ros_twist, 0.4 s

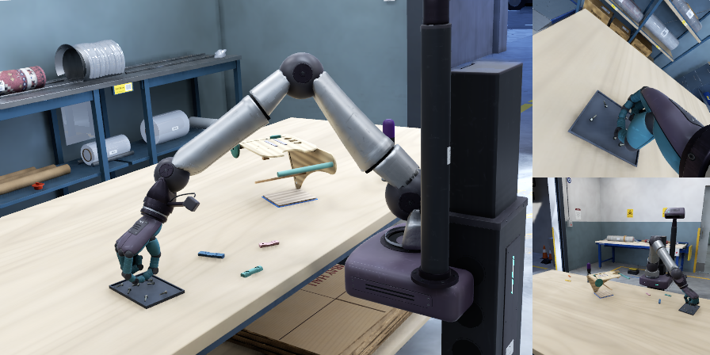R 474 426 22, -1 0 -100, 16 99 0, 0, tips 18 39 106, 19 52 108, 7 44 67, -10 41 60, -22 41 54. Base. Camera -560 1277 622, 60 -75 -28, -79 -61 -6

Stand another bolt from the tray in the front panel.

twist: {linear: {x: 0.000, y: 0.000, z: 0.000}, angular: {x: 0.00, y: 0.00, z: 0.00}}
gripper: {position: 0.000}
thumb: {thumb_x: 0.000, thumb_y: 0.007, thumb_z: -0.006}
index: {index_x: 0.001, index_y: -0.006, index_z: -0.006}
middle: {middle_x: 0.000, middle_y: 0.000, middle_z: -0.002}
ring: {ring_x: 0.000, ring_y: 0.003, ring_z: -0.005}
little: {little_x: 0.000, little_y: 0.000, little_z: -0.003}
cmd_vel: {linear: {x: 0.000, y: 0.000}, angular: {z: 0.000}}
